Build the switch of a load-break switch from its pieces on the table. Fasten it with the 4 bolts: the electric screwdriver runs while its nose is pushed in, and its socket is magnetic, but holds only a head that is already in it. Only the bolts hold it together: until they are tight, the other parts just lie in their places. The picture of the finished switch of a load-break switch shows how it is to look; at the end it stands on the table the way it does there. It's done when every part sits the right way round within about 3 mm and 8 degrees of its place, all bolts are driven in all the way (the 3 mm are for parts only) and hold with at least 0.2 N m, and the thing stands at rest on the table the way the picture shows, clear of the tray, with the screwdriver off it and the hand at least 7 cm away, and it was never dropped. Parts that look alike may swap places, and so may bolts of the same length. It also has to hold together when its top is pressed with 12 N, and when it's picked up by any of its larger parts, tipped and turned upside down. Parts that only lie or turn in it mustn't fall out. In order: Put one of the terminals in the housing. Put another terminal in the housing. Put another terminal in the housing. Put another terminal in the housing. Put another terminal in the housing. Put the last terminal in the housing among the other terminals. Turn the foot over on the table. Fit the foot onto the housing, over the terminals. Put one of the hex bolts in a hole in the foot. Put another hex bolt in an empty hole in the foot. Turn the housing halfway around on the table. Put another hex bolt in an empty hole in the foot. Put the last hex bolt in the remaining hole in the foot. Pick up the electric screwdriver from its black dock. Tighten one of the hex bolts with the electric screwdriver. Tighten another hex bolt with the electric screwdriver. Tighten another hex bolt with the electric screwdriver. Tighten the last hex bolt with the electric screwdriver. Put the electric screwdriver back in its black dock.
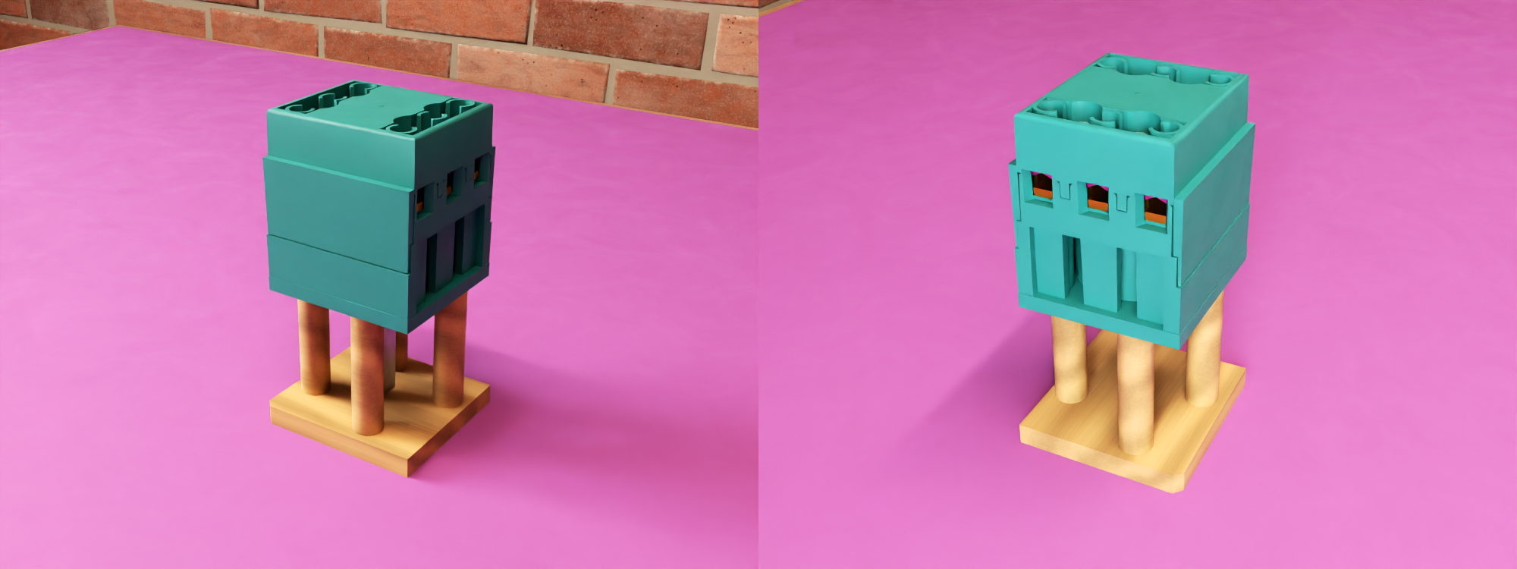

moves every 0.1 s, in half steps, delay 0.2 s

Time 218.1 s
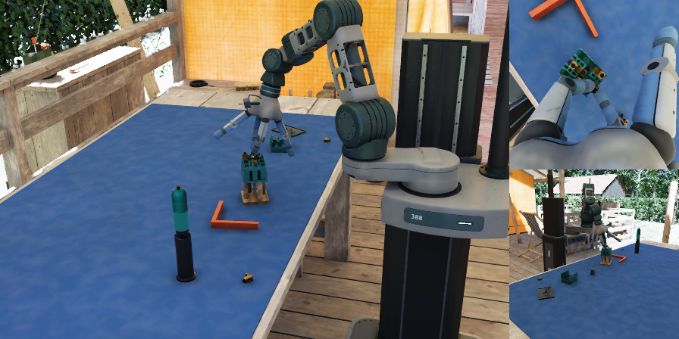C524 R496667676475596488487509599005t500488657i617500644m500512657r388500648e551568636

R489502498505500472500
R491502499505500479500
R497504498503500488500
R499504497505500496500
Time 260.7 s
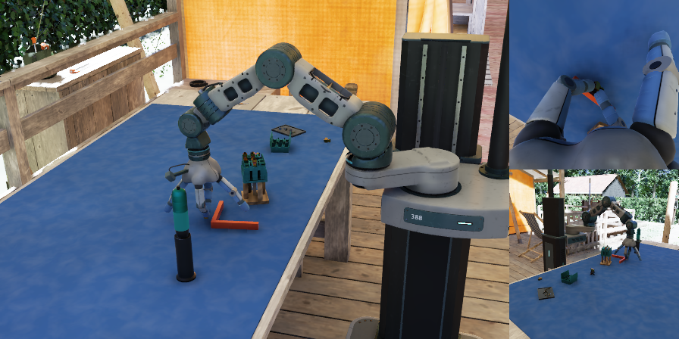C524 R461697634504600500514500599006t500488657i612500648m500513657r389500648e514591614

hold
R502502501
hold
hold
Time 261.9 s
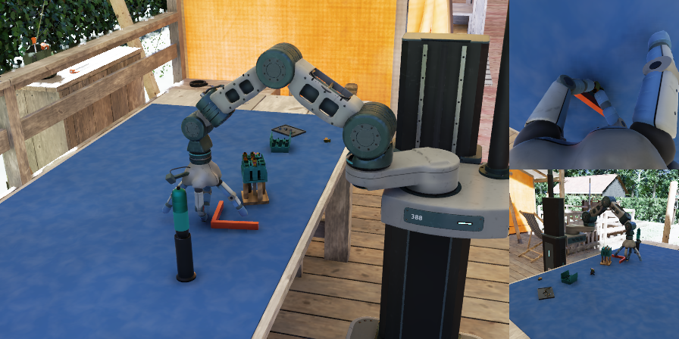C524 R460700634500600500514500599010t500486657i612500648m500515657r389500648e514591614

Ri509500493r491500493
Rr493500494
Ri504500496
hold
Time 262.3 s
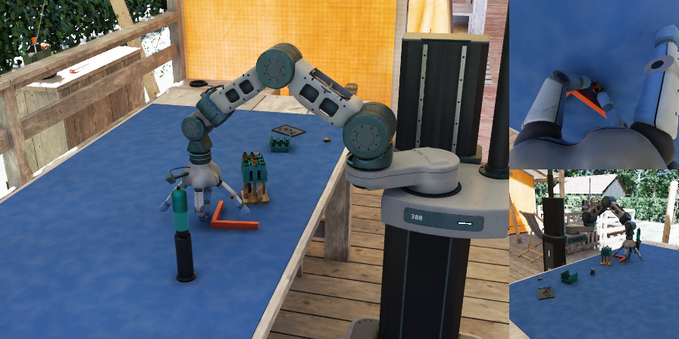C524 R460700634500600500514500599024t500478657i620500642m500522657r381500642e514591614

Rr499500499
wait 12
R497500501500504500500
R495502504500508500500
R494502506500508500500
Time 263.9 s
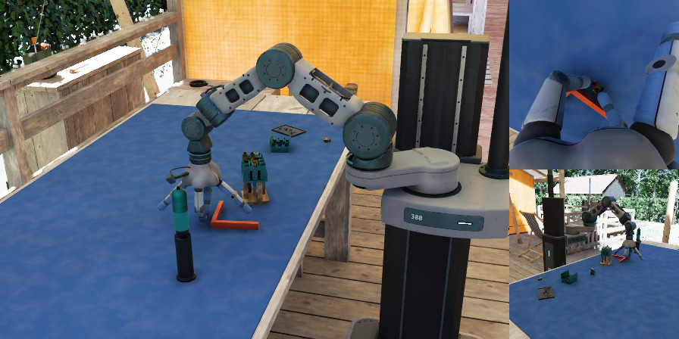C524 R460700634500600500514500599025t500478657i624500639m500522657r377500639e514591614

hold
hold
hold
hold
Rt500503500m500498500
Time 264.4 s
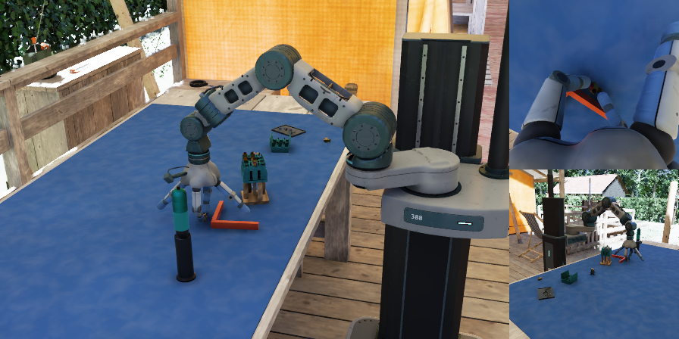C524 R459700635500600500518500598025t500478657i624500639m500522657r377500639e513592614

Rt500504500m500496500
Rt500504500
Rt500504500m500496500
Rt500504500m500496500
Rt500504500m500496500
Rt500504500m500496500
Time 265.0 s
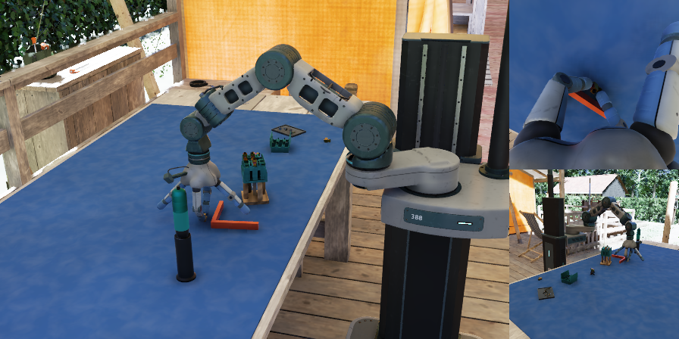C524 R459700635500600500518500598017t500483657i624500639m500518657r377500639e513592614

Rt500505500m500496500
Rt500499500m500496500
Rt500501499m500499499
R500500500t500503498i498500502m500496497r503500503
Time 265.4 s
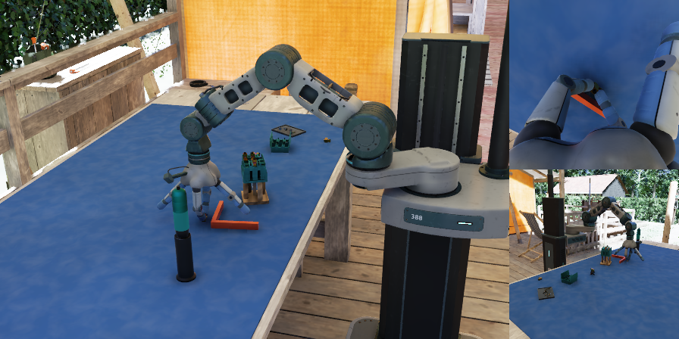C524 R459700635500600500518500598008t500487658i624500639m500514657r377500639e513592614

Ri496500503m500497498r506500505
Ri495500504r507500506
Ri495500504
Ri493500505r506500504
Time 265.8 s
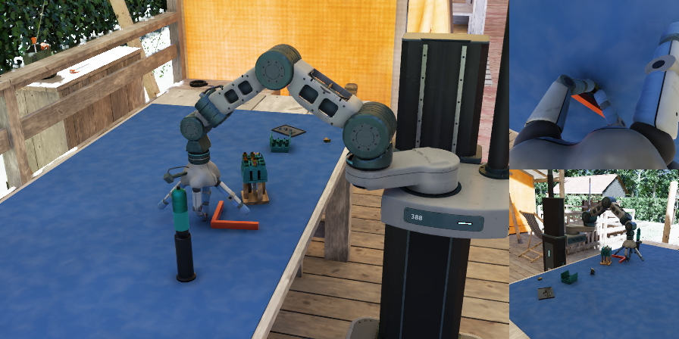C524 R459700635500600500518500598006t500488657i622500640m500513657r379500641e513592614

Ri494500505m500496498
Ri495500504r504500503
Ri497500502
R500496500
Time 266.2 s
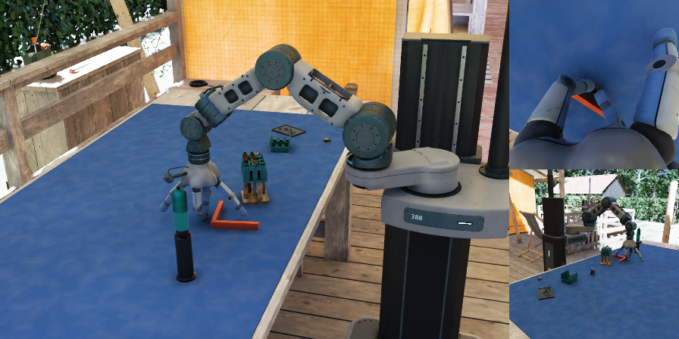C524 R459700635500600500518500598006t500488657i615500646m500513657r386500646e513592614

R499484502r501500501
R499470502
R496448502
R497432501
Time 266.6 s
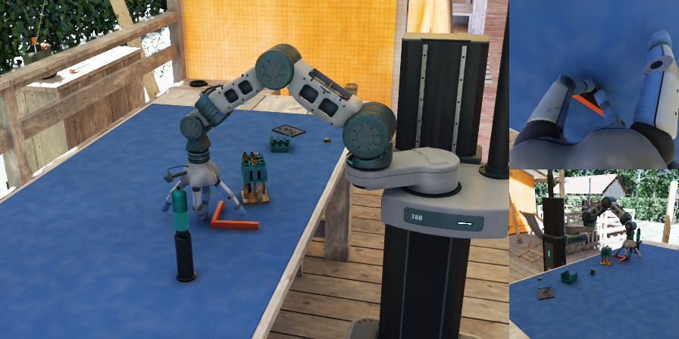C524 R459699635500600500518500598006t500488657i612500648m500513657r388500648e514591614

R497414501
R500402500r500500499e529456496
R502398501
R507402504r501500500
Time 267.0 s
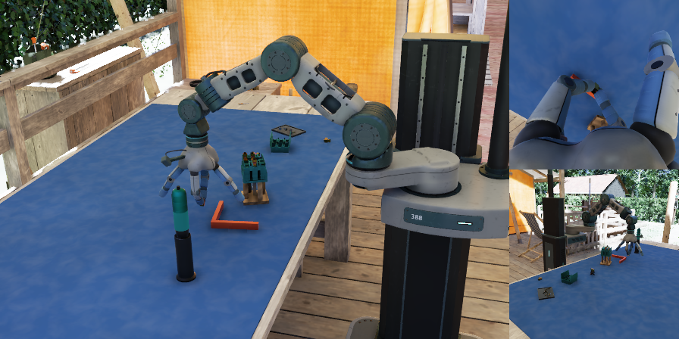C524 R459685635500600500518500598006t500488657i612500648m500513657r388500648e518585613

R519412518500498500500
R537426535500494500500
R555456554498488499500
R567480565498486499500r499500500
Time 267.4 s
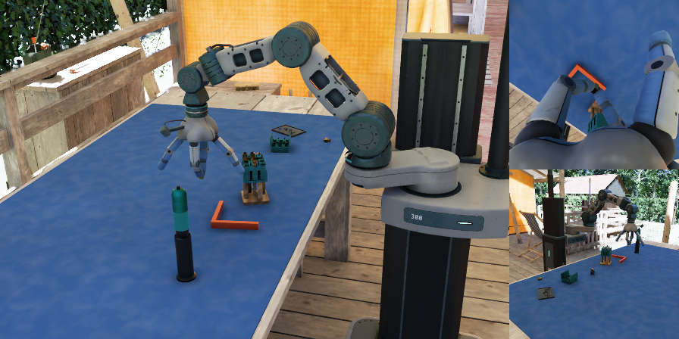C524 R460665636499600501517500598006t500488657i612500648m500513657r389500648e524577612

R572494572498486499500
R573498574501486498500
R575500575501486498500
R576502570501486498500
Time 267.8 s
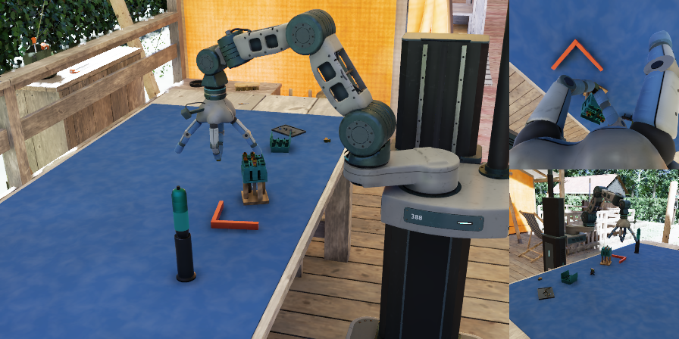C524 R473659649499600500508500600006t500488657i612500648m500513657r388500648e533571616

R576502570500486500500
R571502567500486500500
R561500560499488497500
R550498548499492497500
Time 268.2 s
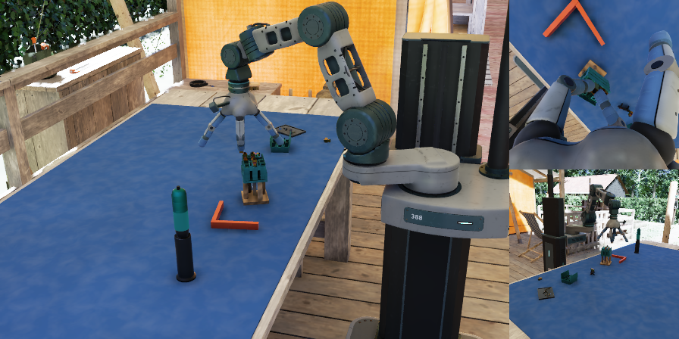C524 R489660664499600500498500600006t500488657i612500648m500513657r388500648e541568622

R535498533501494498500
R523500523500496500500
R512500511500498500500
hold
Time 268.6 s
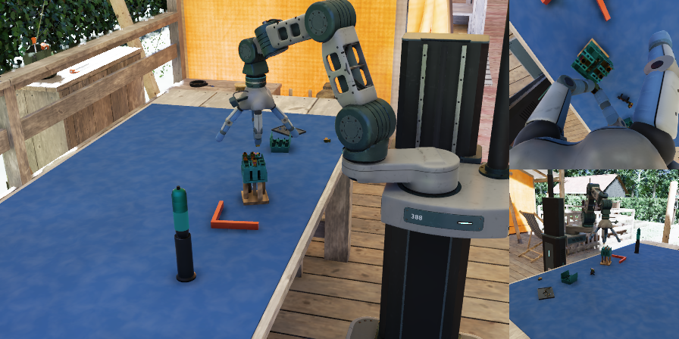C524 R499659675500600500491500600006t500488657i612500648m500513657r388500648e545567626

R498500499
R498500499
hold
hold
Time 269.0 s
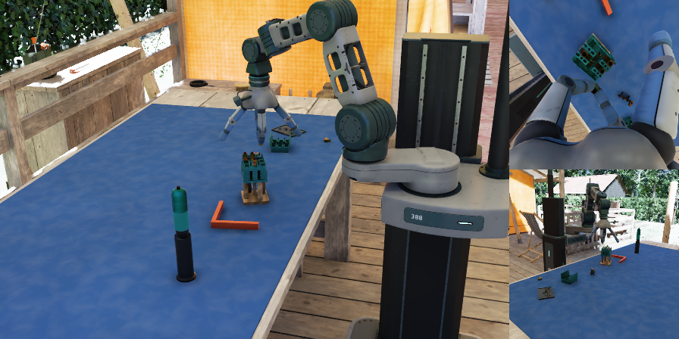C524 R501659676500600500490500599006t500488657i612500648m500513657r388500648e546567627

hold
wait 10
R493502486501500510500
R484504467503500524500
R475506447504502537500
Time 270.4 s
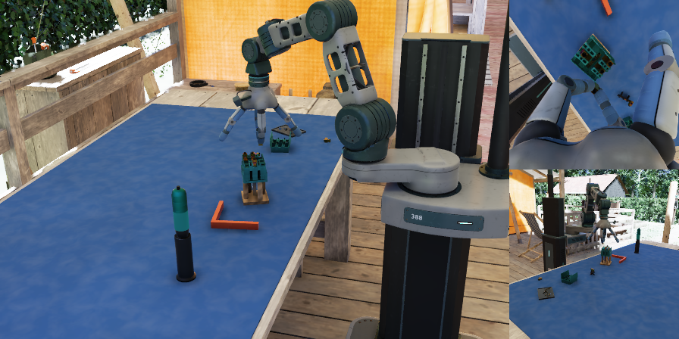C524 R501660676500600500490500599006t500488657i612500648m500513657r388500648e546567627

R469508435503502546500
R471512442503502543500
R480514455503502536500
R489518473502500523500
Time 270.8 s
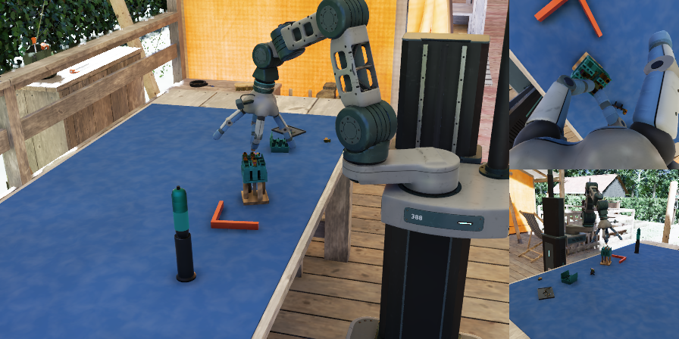C524 R495661667477597502491496600006t500488657i612500648m500513657r388500648e552563619

R496522488
R499518497
hold
hold
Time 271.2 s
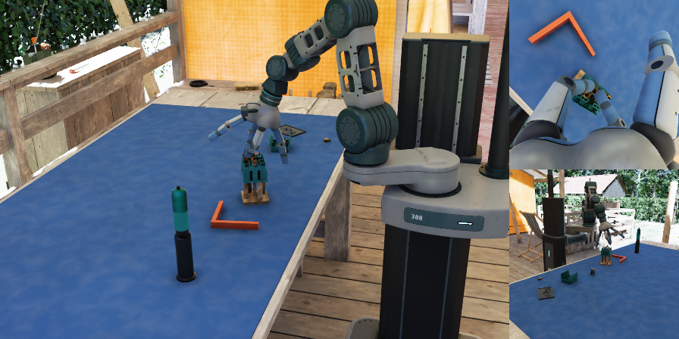C524 R492665660461592504492493599006t500488657i612500648m500513657r388500648e555562615

hold
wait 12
R500502500
R499508502
R499510502
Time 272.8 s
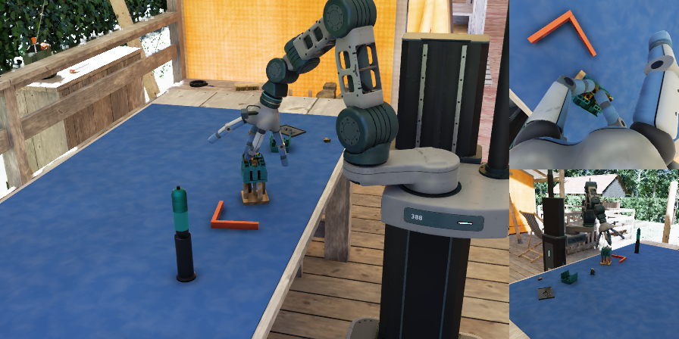C524 R492666660461592504492493599006t500488657i612500648m500513657r388500648e555563615

R499508502
R502504501
R503504502
R506502502
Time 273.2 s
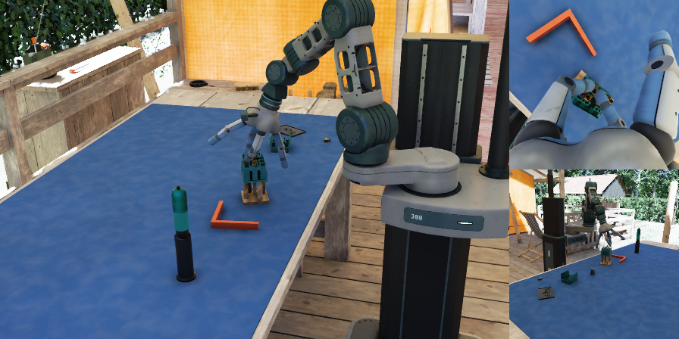C524 R492667661461592503492493599006t500488657i612500648m500513657r388500648e554563616

R507500500
R504500498501500496500
R498500499501500481500
R491498499503500471500
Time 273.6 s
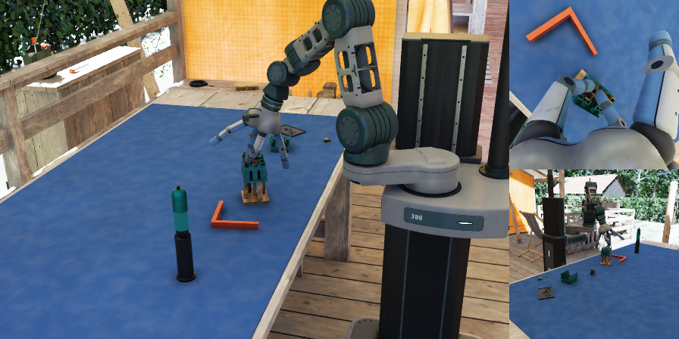C524 R493668661461592504492493599006t500488657i612500648m500513657r388500648e554563617

R489498498504500466500
R491498499504500466500
R491502499504500469500
R489504498503500473500
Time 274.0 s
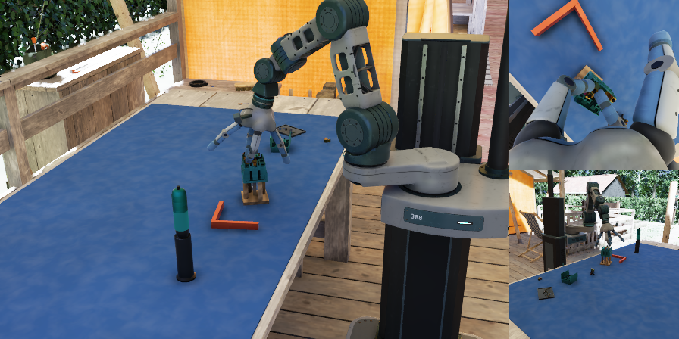C524 R492668661477597505491493599006t500488657i612500648m500513657r388500648e550564616

R492504497503500481500
R494502501501500488500
R498504503496500495500
R497506505491500499500
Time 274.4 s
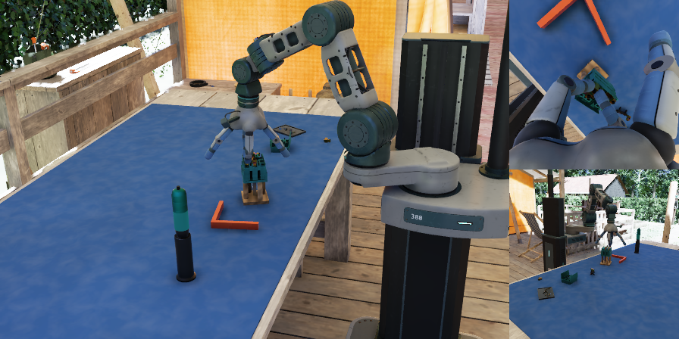C524 R491668660496600507490493599006t500488657i612500648m500513657r388500648e542567617

R498506506486500500500
R498502506486500500500
R499500504491500499500
R500500500
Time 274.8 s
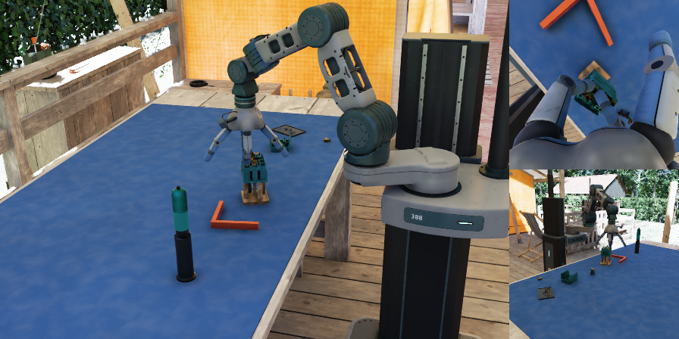C524 R490669661499600501490499599006t500488657i612500648m500513657r388500648e540569621

hold
hold
hold
Rt500501500m500498499
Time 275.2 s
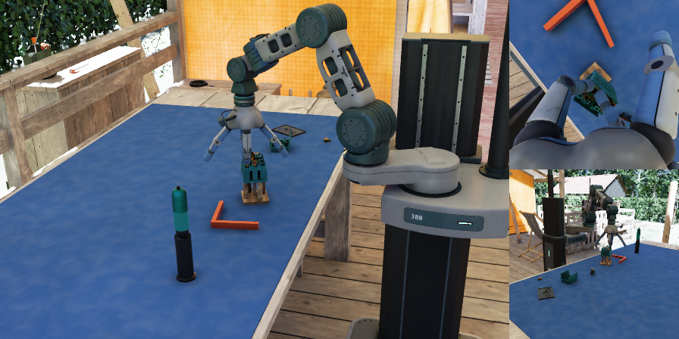C524 R490670661499600497490503599006t500488657i612500648m500513657r388500648e539569623

Rt500499500m500501500
Rt500498500m500502500
Rt500496500m500504500
hold
